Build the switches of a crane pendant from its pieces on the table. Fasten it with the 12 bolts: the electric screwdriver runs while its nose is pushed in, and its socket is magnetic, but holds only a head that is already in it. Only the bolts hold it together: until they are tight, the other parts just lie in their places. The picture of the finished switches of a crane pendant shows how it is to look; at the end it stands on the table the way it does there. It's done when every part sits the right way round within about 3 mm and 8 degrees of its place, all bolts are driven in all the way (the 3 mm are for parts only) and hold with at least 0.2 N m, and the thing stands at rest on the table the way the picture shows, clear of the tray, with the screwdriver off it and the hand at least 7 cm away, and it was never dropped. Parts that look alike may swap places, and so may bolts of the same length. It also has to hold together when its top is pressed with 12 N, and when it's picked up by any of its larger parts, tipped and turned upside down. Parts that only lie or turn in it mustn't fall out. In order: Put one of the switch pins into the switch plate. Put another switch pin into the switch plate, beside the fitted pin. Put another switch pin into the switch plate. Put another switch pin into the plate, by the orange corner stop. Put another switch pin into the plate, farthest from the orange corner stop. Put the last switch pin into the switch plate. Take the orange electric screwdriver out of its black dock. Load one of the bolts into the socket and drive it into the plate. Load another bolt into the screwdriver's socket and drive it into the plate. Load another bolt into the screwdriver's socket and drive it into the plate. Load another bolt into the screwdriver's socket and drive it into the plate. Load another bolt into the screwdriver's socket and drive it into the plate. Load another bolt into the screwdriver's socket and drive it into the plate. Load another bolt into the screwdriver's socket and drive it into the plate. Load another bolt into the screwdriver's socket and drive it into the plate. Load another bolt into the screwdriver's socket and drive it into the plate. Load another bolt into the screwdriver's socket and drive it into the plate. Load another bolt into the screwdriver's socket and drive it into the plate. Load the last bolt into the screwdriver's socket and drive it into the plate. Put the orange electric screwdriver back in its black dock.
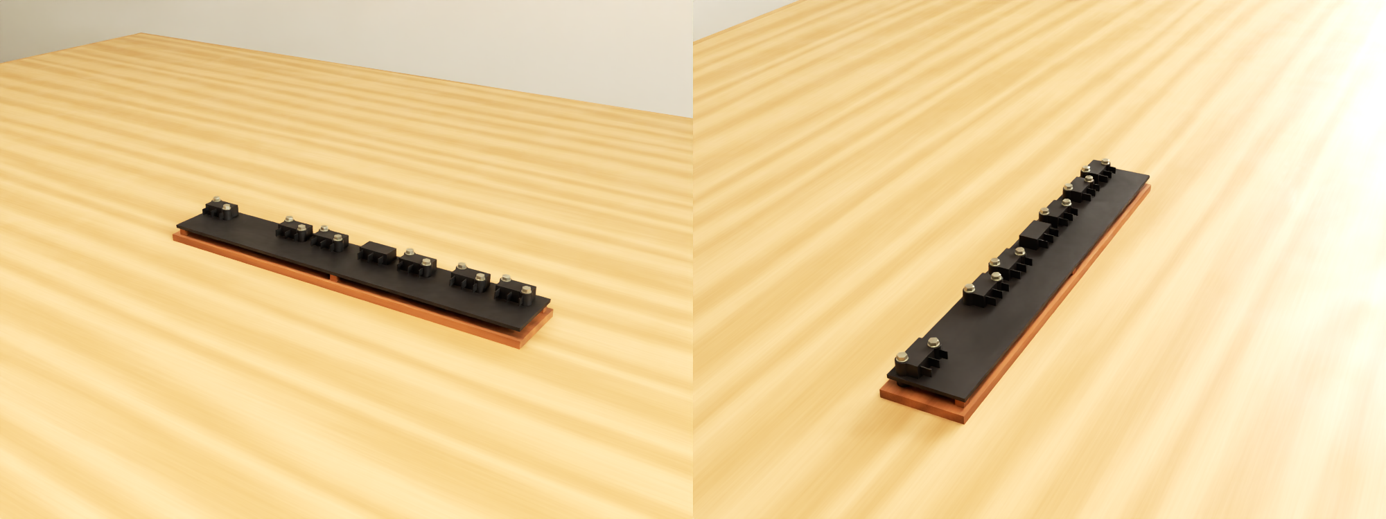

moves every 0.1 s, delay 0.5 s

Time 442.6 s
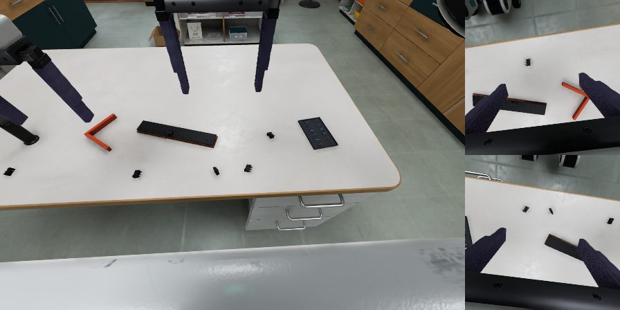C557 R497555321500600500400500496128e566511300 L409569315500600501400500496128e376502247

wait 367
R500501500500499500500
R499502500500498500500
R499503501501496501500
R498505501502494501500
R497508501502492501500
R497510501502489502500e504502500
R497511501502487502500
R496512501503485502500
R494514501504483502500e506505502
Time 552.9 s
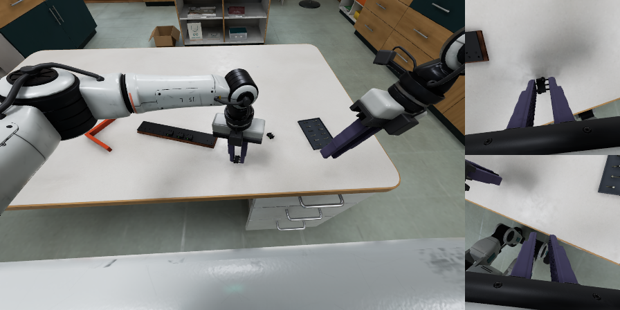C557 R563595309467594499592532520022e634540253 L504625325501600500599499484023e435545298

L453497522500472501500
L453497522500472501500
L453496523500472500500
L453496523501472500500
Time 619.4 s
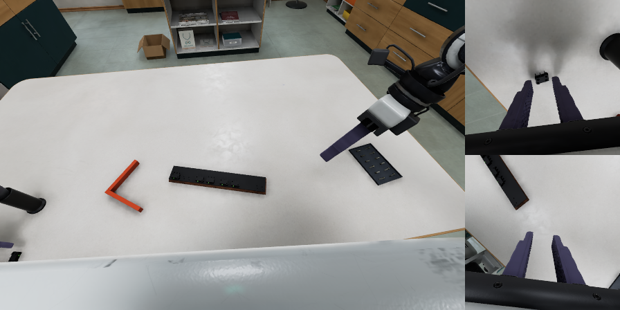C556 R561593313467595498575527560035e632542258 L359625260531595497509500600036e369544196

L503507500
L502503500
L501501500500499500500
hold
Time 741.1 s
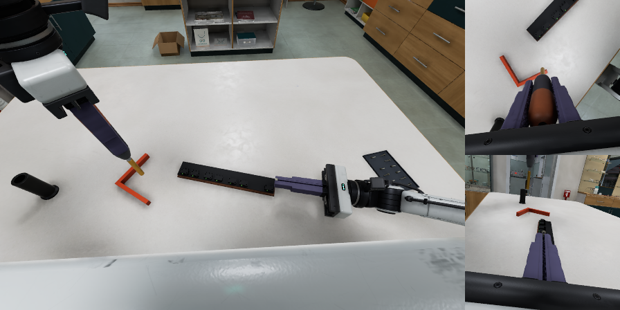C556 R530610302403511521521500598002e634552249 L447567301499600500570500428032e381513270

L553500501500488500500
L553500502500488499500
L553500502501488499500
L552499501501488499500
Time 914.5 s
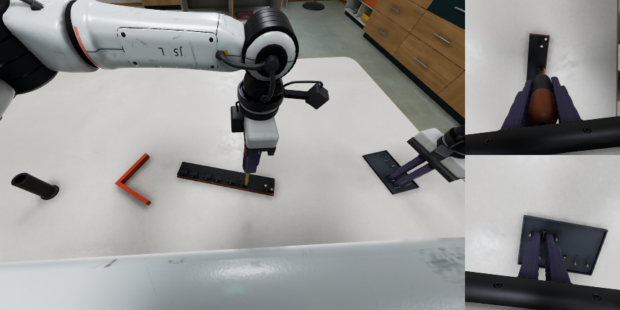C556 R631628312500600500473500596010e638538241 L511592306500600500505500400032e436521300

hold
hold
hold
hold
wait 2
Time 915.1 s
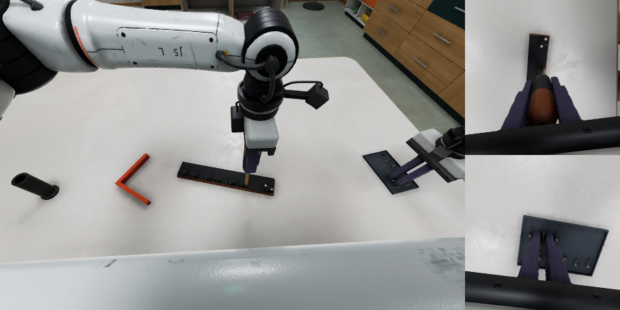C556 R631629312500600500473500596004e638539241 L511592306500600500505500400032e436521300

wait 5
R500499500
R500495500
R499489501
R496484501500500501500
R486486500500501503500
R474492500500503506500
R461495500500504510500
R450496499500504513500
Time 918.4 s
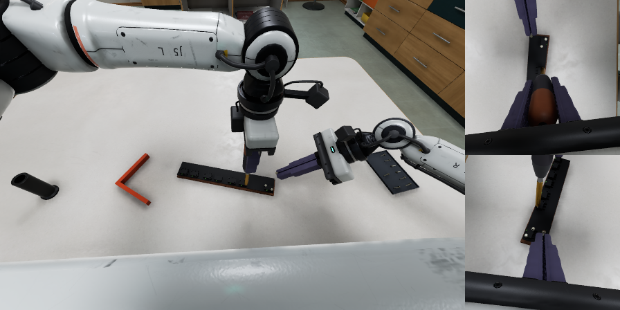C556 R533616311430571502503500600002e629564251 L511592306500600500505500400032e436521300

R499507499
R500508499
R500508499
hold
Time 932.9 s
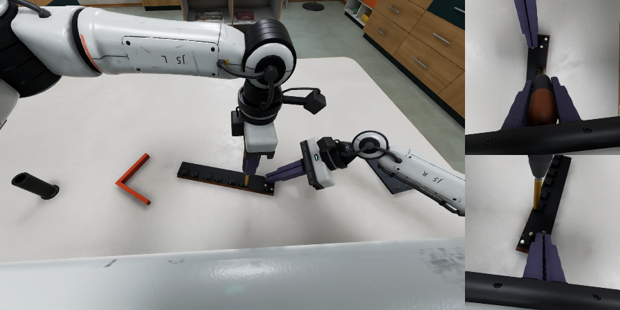C556 R528624311429570503504499600002e625570253 L511595306500600500505500400032e436522301

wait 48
L500504500
L500501500
L500496501
L499492501
L499488500
L500482500
R501506499 L501479501
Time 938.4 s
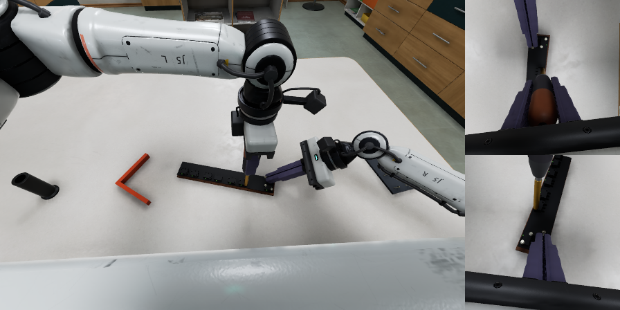C556 R528624311429570503504500600002e625570253 L511595306500600500505500400032e436522301

R501503499 L500479501500496500500
R503498498 L499482501500486500500
R504492498500500500500 L497485502500475500500
R501487499500500503500 L496486503500462500500
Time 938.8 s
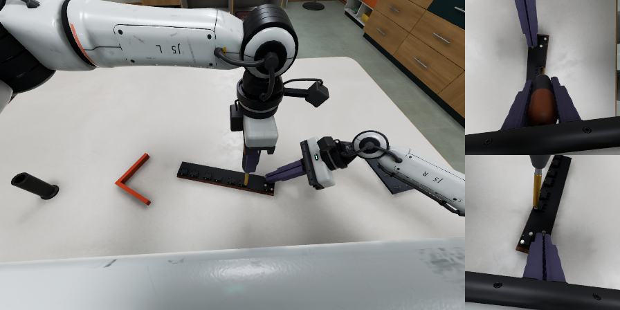C556 R528623311429570503504500600002e625570253 L510590306500600500505500400032e436521300

R496487499500500508500 L494486504500453500500
R487489499500500515500 L494487505500449500500
R480490499501500521500 L494488504500449500500
R475490499501500524500 L495489504500453501500
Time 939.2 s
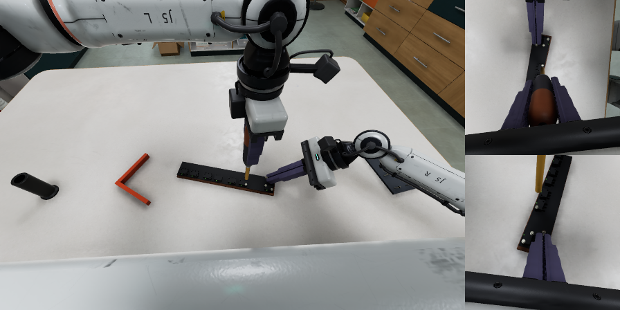C556 R529623310429571503504500600002e626569252 L510582306500600500519500402032e436516299

R475490499501500525500 L495490503500460501500
R477491499501500525500 L497493502500474500500
R479491499501501523500 L499496501500487500500
R481492499501501517500 L500498500500495500500
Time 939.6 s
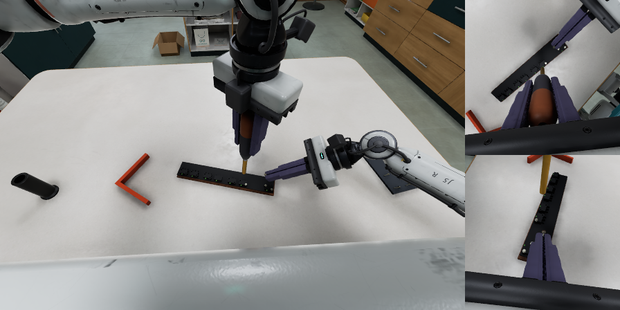C556 R525617310419558503504501600002e627569250 L508576308501600500579499439032e434511298

R484494499501500510500
R485496499
R487497500500500501500 L500500500500500500500
R492498500
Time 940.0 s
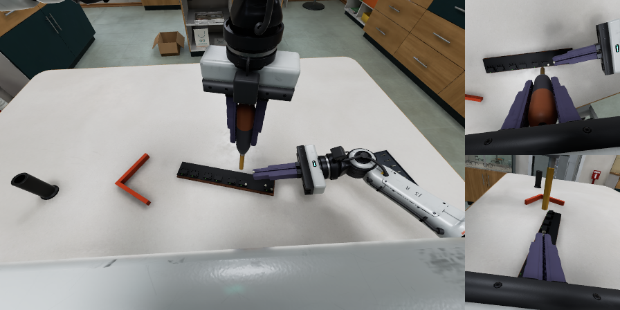C556 R515613310403524503503501600002e619581245 L506573309500600500599500485032e432507297

L500499500
R499500500
hold
hold
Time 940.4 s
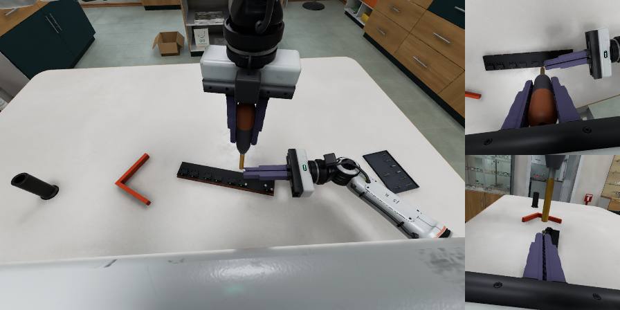C556 R508610309401511504504500600002e612589243 L506573309500600500599500487032e432506296

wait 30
L500501500
L500502501
L500504501
R500499499 L500505500
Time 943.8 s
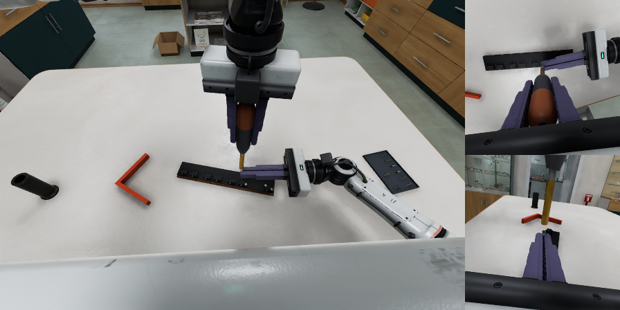C556 R506610309401510504504500600002e611590243 L506573309500600500599500487032e432506296

L500504500
R500500500 L500502500
L500502500
L500502500
L500500500500503500500
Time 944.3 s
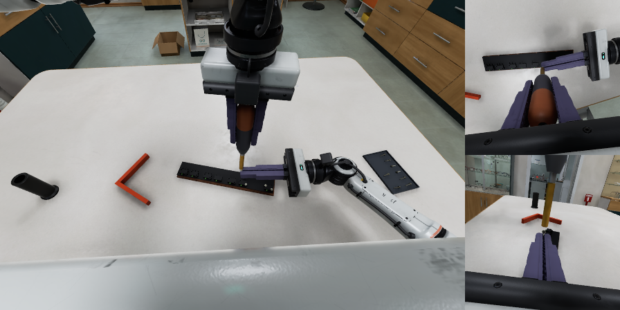C556 R506610309401510504504500600002e611590243 L506574309500600500599500487032e432507297

L500500500500508500500
L500499499500520500500
L500499499500532500500
L501500499500541500500e500504501
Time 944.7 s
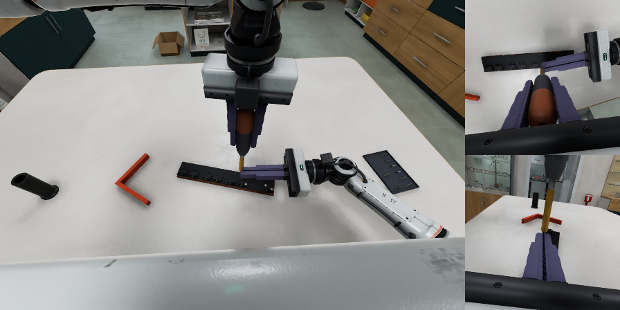C556 R506610309401510504504500600002e611590243 L506576309500600500599500487032e432508297

L501499500500546500500
L501499499500548500500
L501499499500548500500
L500499499500543500500
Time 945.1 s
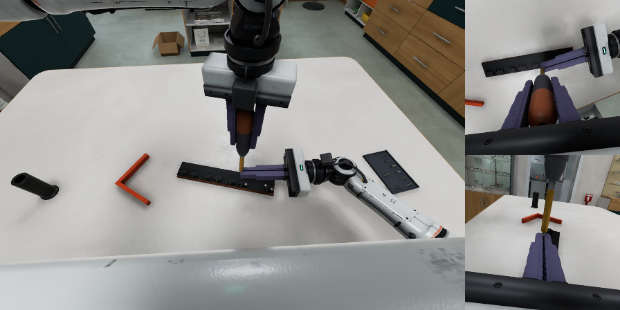C556 R506610309401511504504500600002e612590243 L506576309500600499596500472032e432509297

L500499500499535499500
L500499500499522499500
L500499499500511500500
L501499499500504500500
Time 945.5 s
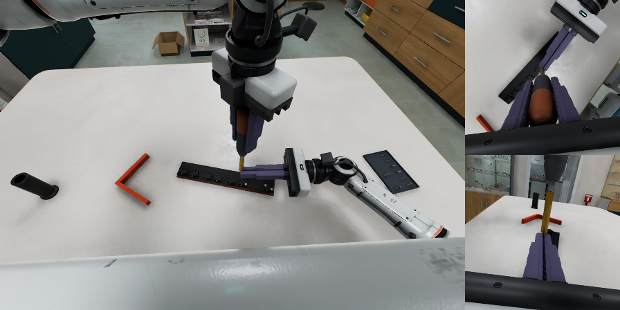C556 R506610309401510504504500600002e612590243 L506576309500600500565500424032e433511298

hold
hold
hold
hold
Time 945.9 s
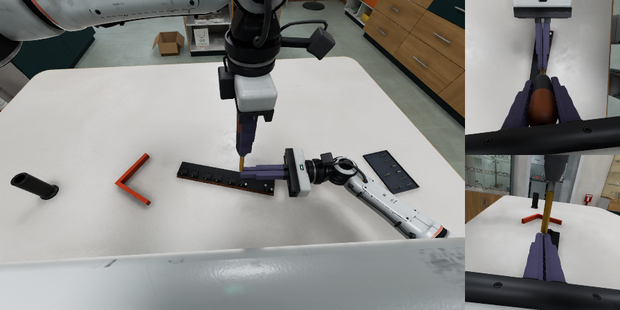C556 R506610309401510504504500600001e612590243 L506576309500600500511500401032e432514299

hold
hold
hold
hold
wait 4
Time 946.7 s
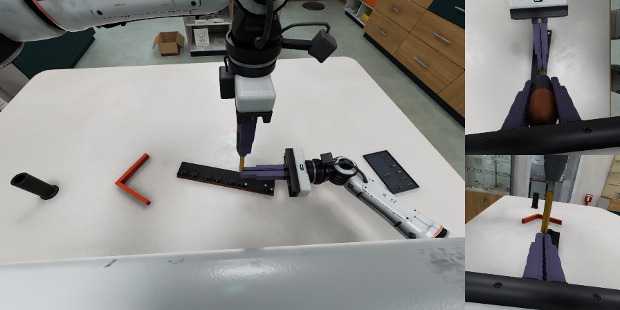C556 R506610309401510504504500600002e612590243 L507576309500600500505500400032e433514299

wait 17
R500500500500500500515
R500500500500500500511
hold
hold
R501500500
R504500500
R510499500
R518498499499500500500
R524499499496500498500 L500500500
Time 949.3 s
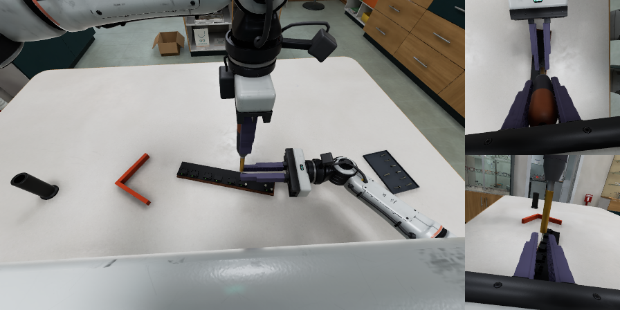C556 R506610309401510504504500600017e612590243 L507576309500600500505500400032e432514299

R528500501489502495500 L500502500
R532502502480504491500 L500505500
R539503503471506486500 L500512499
R544505504465509483500 L500519499
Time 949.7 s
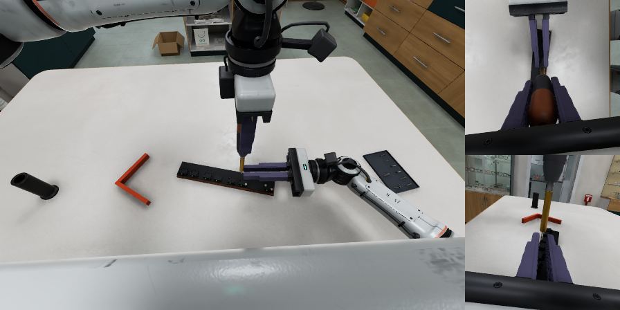C556 R509609309401510504504500600013e612589243 L507576309500600500505500400032e432514299

R547506502464512483500 L500521500
R549505501465515483500 L500519500
R550503502466518482500 L500512500
R551503503467520482497 L499505499
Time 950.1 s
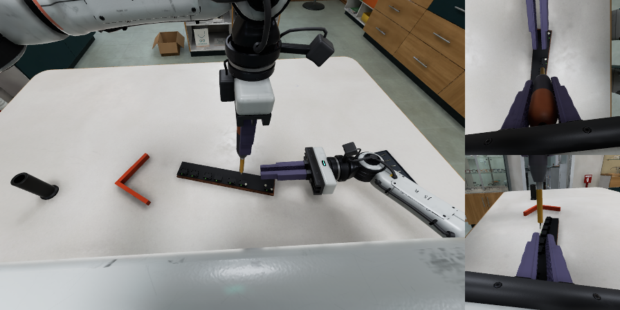C556 R523610310403522504509523597013e621580241 L507578309500600500505500400032e432515299

R551504503468522482506 L500501500
R552504504470525482500
R552503504472527482500
R553502503474529481500
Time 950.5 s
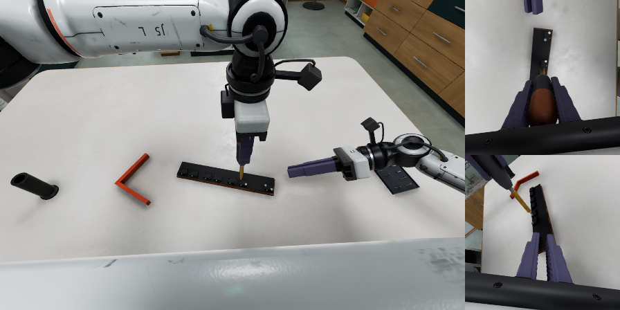C556 R541612311411546504534559573013e633559243 L507586309500600500505500400032e432519300

R552503504477531481500
R552503504479532481500
R552503503481534481500
R552502503484535481500
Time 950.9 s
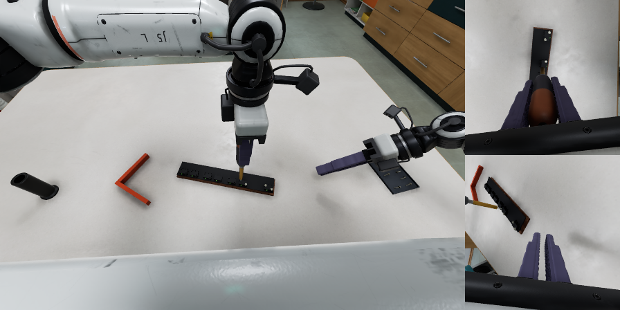C556 R567614312431573503572568516009e637544242 L507588309500600500505500400032e432520300

R552502503487536481500
R552502504490536481500
R550502503492536482500
R543503502495532484500
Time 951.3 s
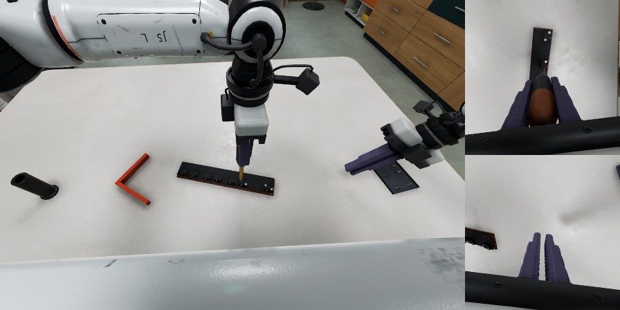C556 R590615314456590502581541458009e638538241 L507588309500600500505500400032e432520300

R530508502498523488500
R518513502499514492500
R508517501
R501517500500501499500
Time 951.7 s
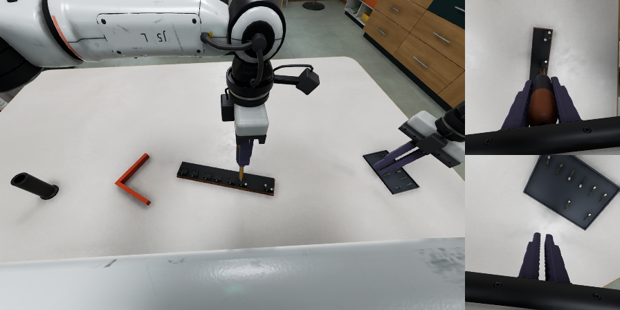C556 R613615315484599501552509415009e638537241 L507588309500600500505500400032e432520300

R499512500
R499506500
hold
hold
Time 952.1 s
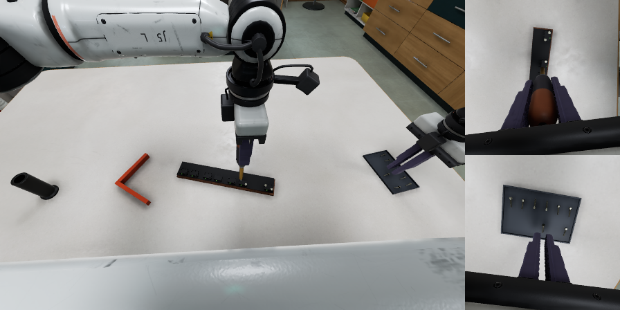C556 R625619316499600500524500403009e637540243 L507588309500600500505500400032e432520300

hold
hold
hold
hold
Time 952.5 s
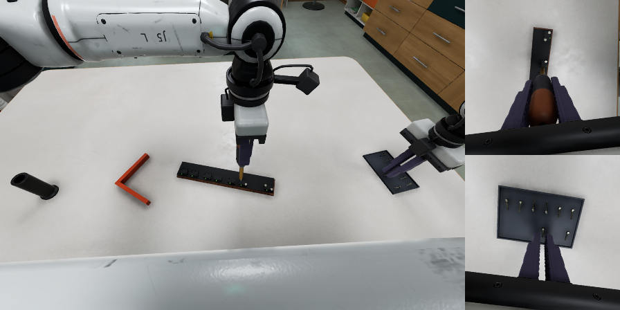C556 R625624316500600500524500403009e637542243 L507588309500600500505500400032e432520300

hold
hold
hold
hold
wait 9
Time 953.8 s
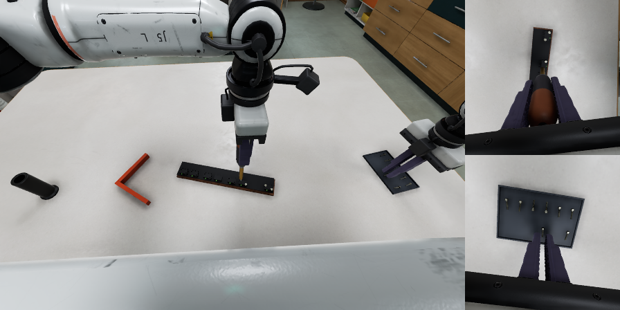C556 R625624316500600500524500403009e637541243 L507588309500600500505500400032e432520300

hold
hold
hold
hold
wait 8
